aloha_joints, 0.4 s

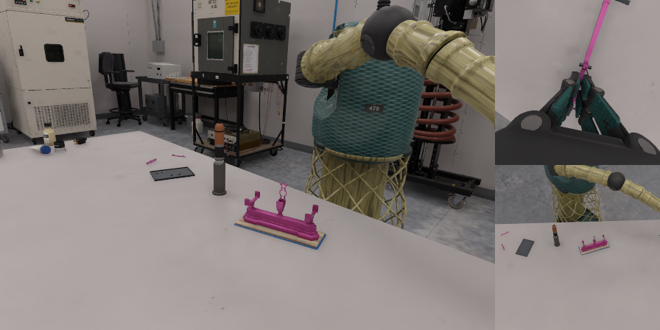R joints 105 -18 34 50 -33 -60 38, 879 245 48, 1 0 -100, 9 -100 0, 6. Torso joints 603. Camera 1378 -159 429, -92 -22 -32, -24 97 3
[1.830, -0.314, 0.588, 0.866, -0.571, -1.055, 0.671, 0.05, 0.603]

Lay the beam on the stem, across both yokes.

[1.998, -0.198, 0.546, 1.204, -0.519, -0.860, 0.912, 0.00, 0.603]
